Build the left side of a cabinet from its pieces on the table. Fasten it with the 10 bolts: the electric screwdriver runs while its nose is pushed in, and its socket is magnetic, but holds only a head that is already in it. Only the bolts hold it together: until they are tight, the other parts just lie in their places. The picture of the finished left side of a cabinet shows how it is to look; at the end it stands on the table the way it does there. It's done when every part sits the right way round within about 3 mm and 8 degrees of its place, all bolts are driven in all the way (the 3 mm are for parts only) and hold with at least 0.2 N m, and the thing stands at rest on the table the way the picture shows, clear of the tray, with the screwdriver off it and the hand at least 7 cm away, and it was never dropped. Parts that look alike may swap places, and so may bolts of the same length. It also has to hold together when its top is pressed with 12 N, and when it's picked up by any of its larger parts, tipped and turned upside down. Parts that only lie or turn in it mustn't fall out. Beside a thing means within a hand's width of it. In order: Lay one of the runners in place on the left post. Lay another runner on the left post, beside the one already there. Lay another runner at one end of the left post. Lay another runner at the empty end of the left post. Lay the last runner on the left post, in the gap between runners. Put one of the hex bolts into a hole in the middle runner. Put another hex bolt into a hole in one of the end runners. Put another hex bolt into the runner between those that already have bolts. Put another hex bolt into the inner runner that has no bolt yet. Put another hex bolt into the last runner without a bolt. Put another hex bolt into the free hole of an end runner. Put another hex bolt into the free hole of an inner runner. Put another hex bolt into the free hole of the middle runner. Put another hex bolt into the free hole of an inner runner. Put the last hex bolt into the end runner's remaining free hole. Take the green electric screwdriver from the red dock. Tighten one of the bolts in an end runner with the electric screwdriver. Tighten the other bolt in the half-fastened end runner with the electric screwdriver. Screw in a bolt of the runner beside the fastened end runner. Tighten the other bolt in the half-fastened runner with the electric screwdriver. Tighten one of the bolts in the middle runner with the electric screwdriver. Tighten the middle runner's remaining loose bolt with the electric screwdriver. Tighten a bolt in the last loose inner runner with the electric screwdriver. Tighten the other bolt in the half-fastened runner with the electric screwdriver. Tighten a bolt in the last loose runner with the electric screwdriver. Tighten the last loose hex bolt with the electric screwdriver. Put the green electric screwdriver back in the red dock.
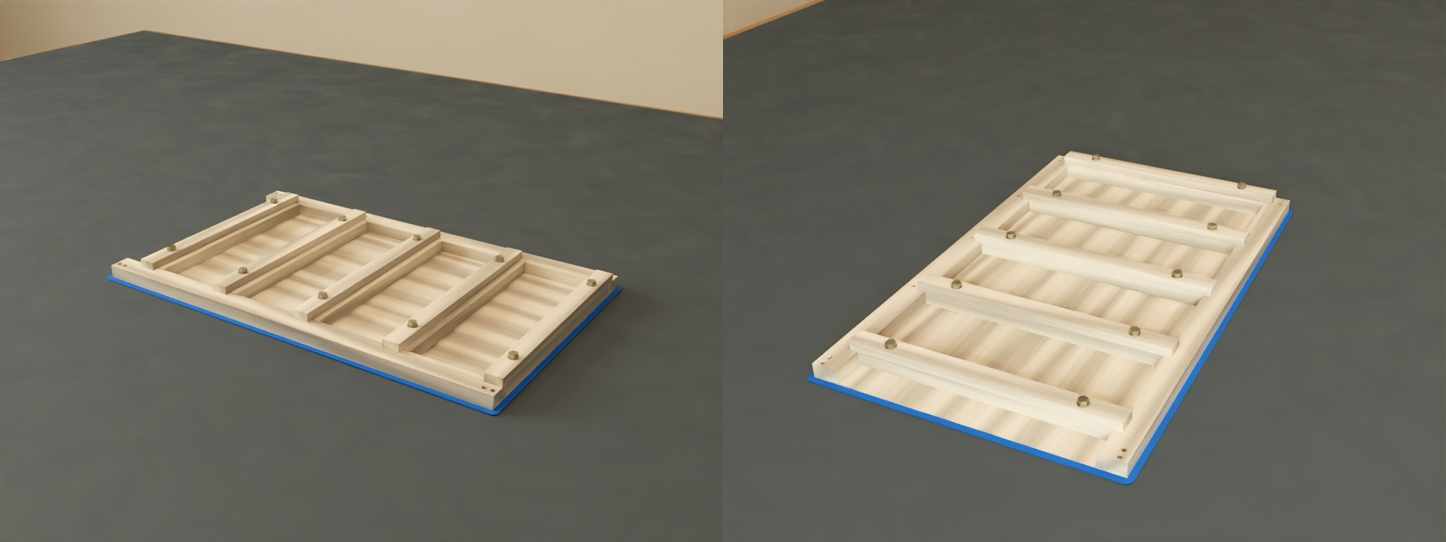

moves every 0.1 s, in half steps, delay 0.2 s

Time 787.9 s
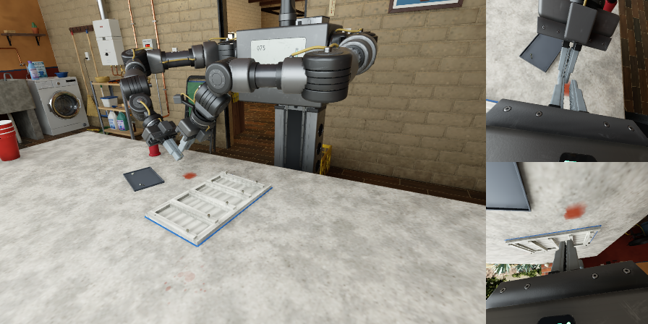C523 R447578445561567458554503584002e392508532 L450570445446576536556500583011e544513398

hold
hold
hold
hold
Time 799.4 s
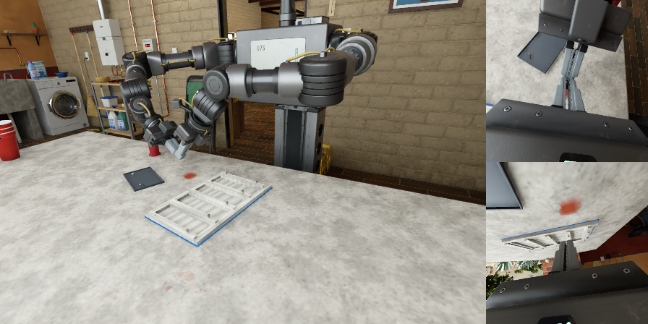C523 R449577445564564457556500583002e392510534 L448573446446576536556500583006e543515399

hold
hold
R499496501 L501498499
R492492506 L504496496
R483488509506506497500 L510498484
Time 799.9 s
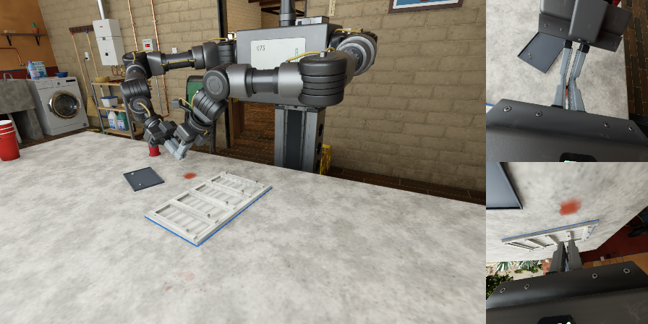C523 R449577445564564457556500583007e392510534 L448573446446576536556500583006e543515399

R475488509520514491500 L520502466
R469492503534526486500 L528512443
R467502493551540480500 L534524423
R469510486562550477500 L536532412
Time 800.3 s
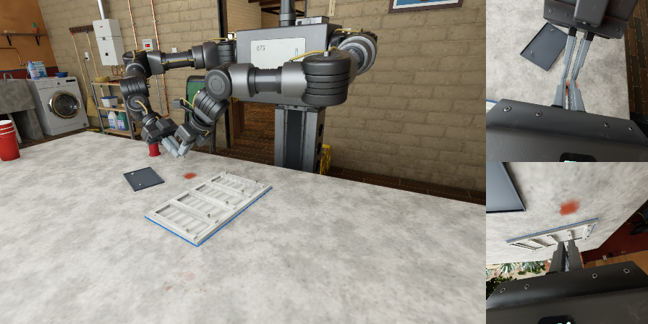C523 R446576446564564458559494580007e391509535 L450573443446576536556501583006e545515397

R467516482566556476500 L538536411
R467516482566558478500 L535536419
R467516482566560478500 L529538431
R466514480566562481500 L521534450
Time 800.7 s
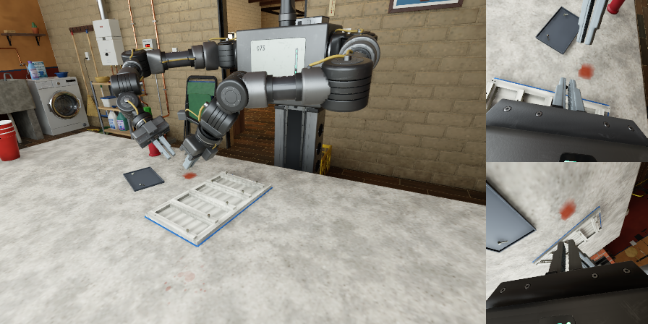C523 R439577444562570464576458549007e392508530 L457579426446576536556500583006e555518393

R466516483568564483500 L513528473e511506497
R467516482565564485500 L506518491
R467516485564564487500
R467514485562564488500
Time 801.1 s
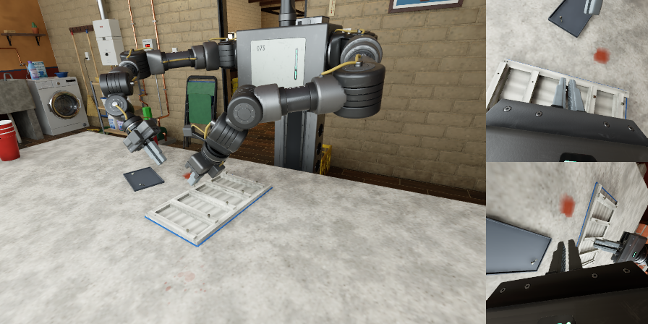C523 R432580441558576472577437489007e395508521 L461586416446576536556500583006e560520391

R466514483564568490500
R466516483561568493500
R466516483561568495500
R467516485559568497500e542488429
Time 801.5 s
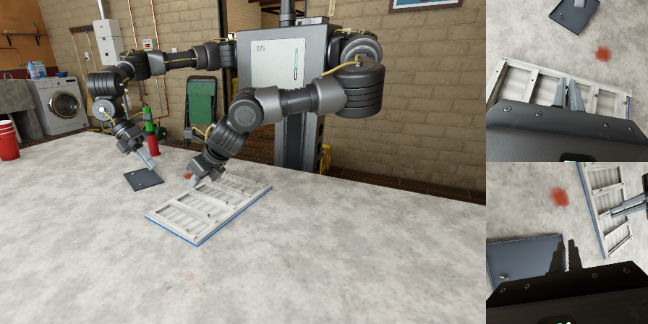C523 R425583438555581481553448433007e399509510 L461587415446576536556501583006e560520391

R469514486557566500500e546482428
R473512487547558501500e545484435
R482510490535542501500e539492449 L500500500
R487506493521526501500
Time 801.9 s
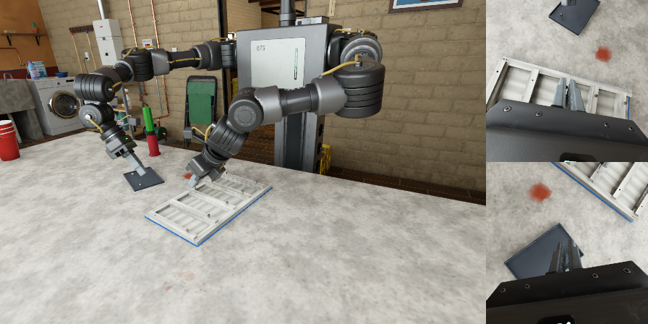C523 R419586435551585490511483402007e407507496 L461586415446576536556500583006e560520391

R494504497510512501500
hold
hold
hold
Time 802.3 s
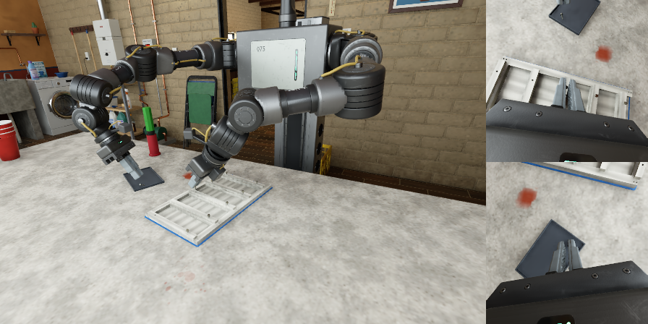C523 R416588433549587494489500401007e413506489 L461587415446576536556501583006e560520391

hold
hold
hold
hold
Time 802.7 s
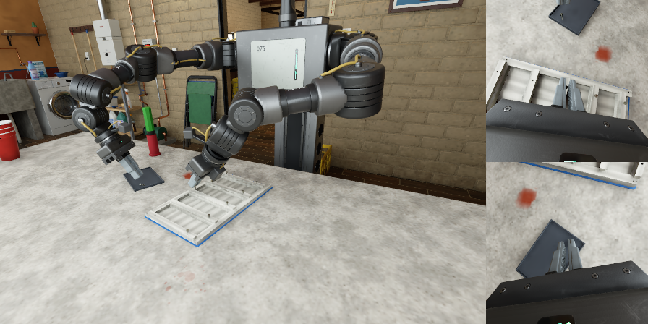C523 R416588433549587495489500401007e413506489 L461587415446576536556500583006e560520391

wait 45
R503504500 L500502500497500497500
R506514500500504500500 L501506499491500492500
R511524500500506500500 L503508500491500489500
R516530498500508500500 L500508503
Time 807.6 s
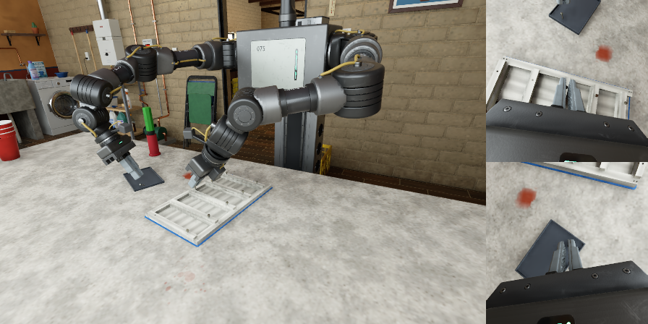C523 R416588433549587495489500401007e413506489 L461587415447578535556501583006e559520392

R516528496500506500500 L499506501
R513520496 L500504500
R508510497 L500502500
R506506500 L499502501
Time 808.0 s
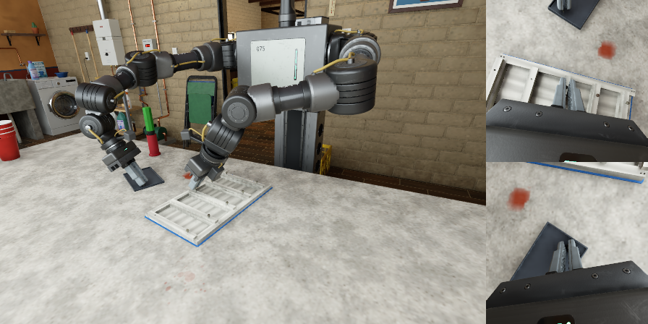C523 R419594433549587492484500401007e411511491 L461588415451581532556501583006e557519392

hold
L497502500
L499502499
L501506499
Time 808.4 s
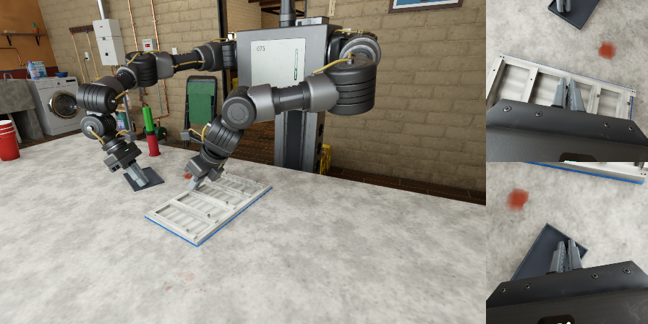C523 R419594433548587492484500401007e411511491 L461589416451581532556501583006e556519393

R503506500
hold
hold
hold
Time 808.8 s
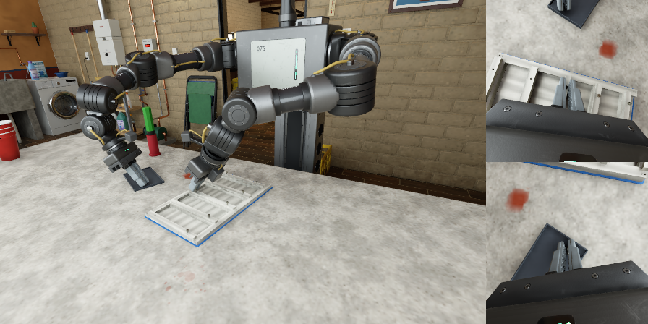C523 R419594433548587492484500401007e411511491 L461590416451581532556501583006e556520393

hold
hold
hold
hold
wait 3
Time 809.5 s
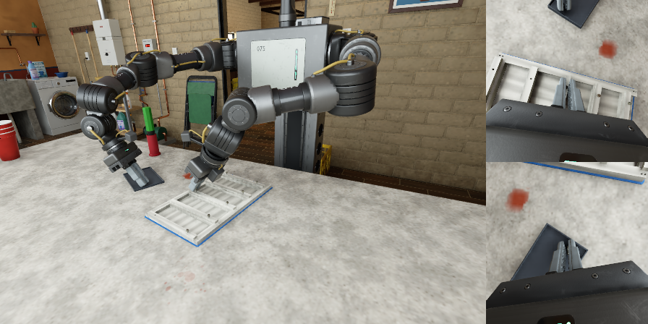C523 R419594433548587492484500401007e411511491 L461589416451581532556501583006e556520393

hold
hold
hold
hold
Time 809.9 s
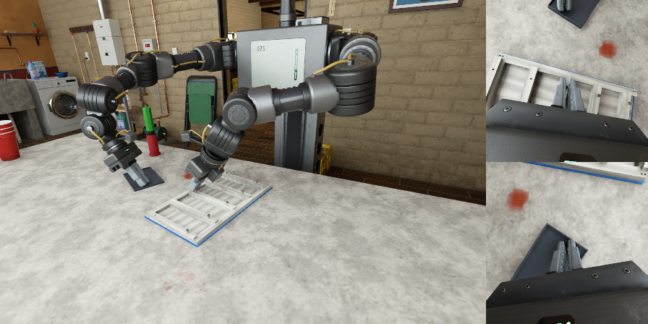C523 R419594433548587492484500401007e411511491 L461589416451581532556501583006e556520393

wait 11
R504506499
hold
R504506499500500500492
hold
hold
hold
hold
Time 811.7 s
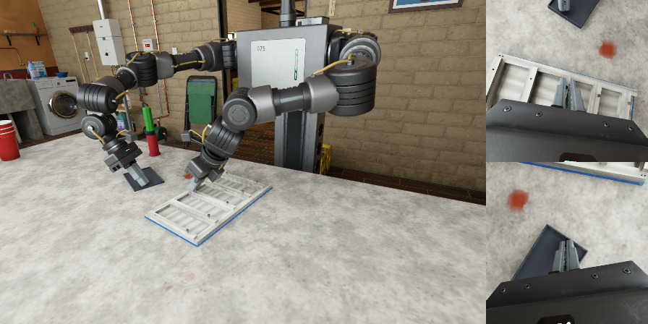C523 R420594432548587492484500401000e411511491 L461589416451581532556501583006e556520393

hold
hold
hold
hold
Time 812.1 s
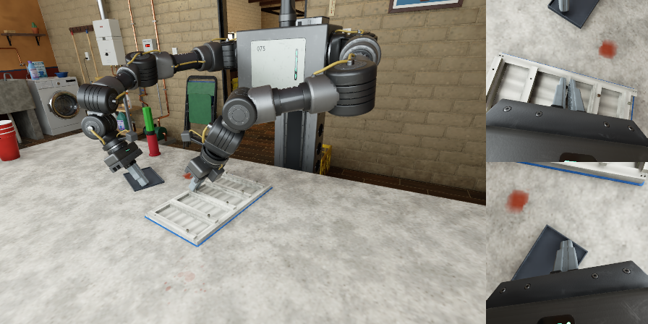C523 R420594432549587492484500401000e411511491 L461589416451581532556501583006e556520393

hold
hold
hold
hold
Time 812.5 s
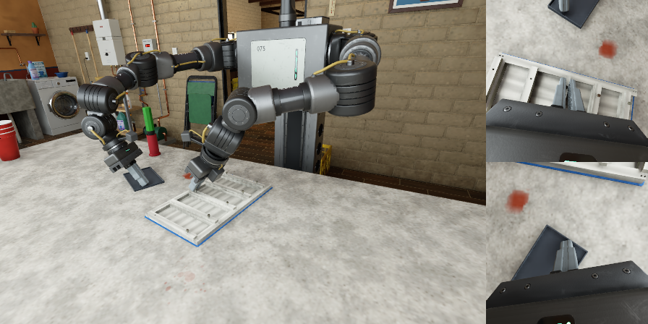C523 R420594432549587492484500401000e411511491 L461589416451581532556501583006e556520393

hold
hold
hold
hold
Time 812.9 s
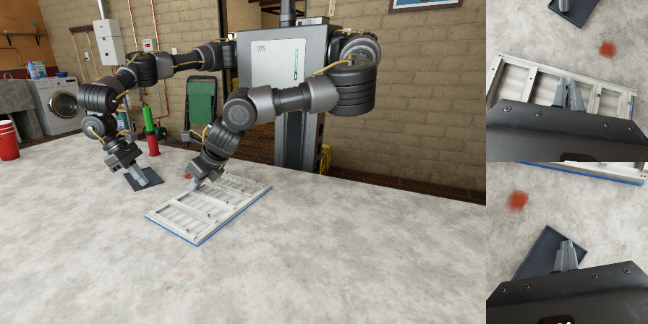C523 R420594432549587492484500401000e411511491 L461589416451581532556501583006e556520393

hold
hold
hold
hold
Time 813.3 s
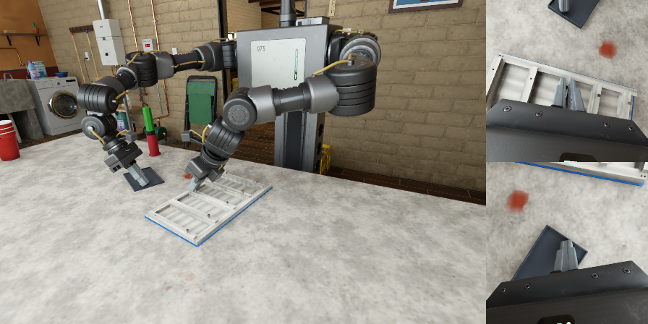C523 R420594432549587492484500401000e411511491 L461589416451581532556501583006e556520393

hold
hold
hold
hold
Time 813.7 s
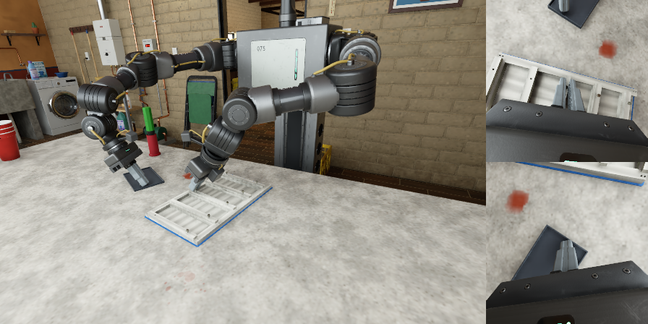C523 R420594432549587492484500401000e411511492 L461589416451581532556501583006e556520393

hold
hold
hold
hold
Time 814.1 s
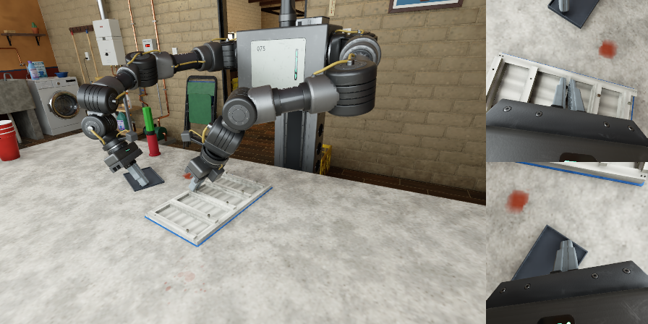C523 R420594432549587492484500401000e411511492 L461589416451581532556501583006e556520393

hold
R499506501500500500514 L499502499
R500506503500500500507 L500506500
L500508500500500500514
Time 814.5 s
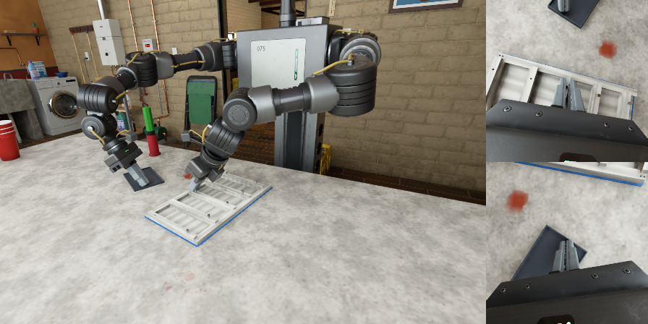C523 R420594432549587492484500401001e411511491 L461589416451581533556501583006e556520393

L500506500500500500505
hold
hold
R500504500
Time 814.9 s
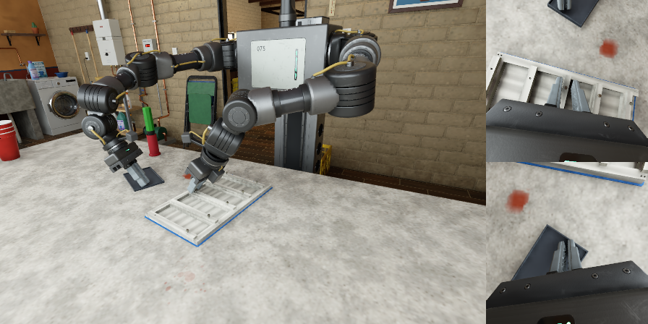C523 R420594432549587492484499401006e411511492 L461590416451581533556501583012e556520393

R500498500
R499488501
R493476501 L500492500
R486466503 L506480500
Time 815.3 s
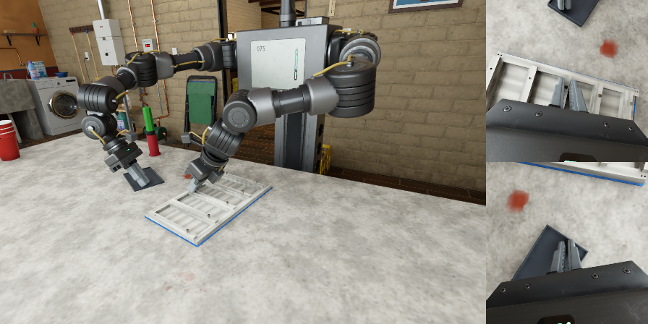C523 R420594432549587492484500401006e411511492 L461591416451581533556501583011e556520393

R480470503 L521468496
R480478503 L542460491
R487490501 L568458485501500501500
L592462484e597478470
